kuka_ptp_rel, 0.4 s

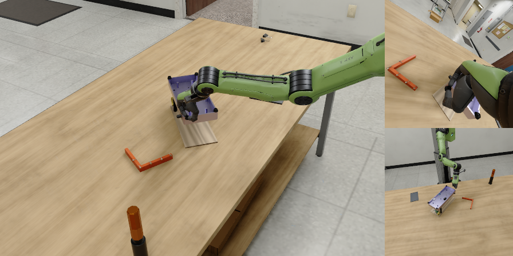R joints 32 36 63 -76 51, 561 -557 154, -3 -2 -100, 40 -92 1, 4, tips 18 32 107, 18 59 108, 6 44 66, -10 42 59. Torso joints 761. Base. Camera 782 578 937, -16 -80 -58, -97 23 -4

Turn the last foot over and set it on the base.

PTP_REL {A1 4.49, A2 2.28, A3 -7.37, A4 1.22, A5 2.46}
GRIP(0.0)
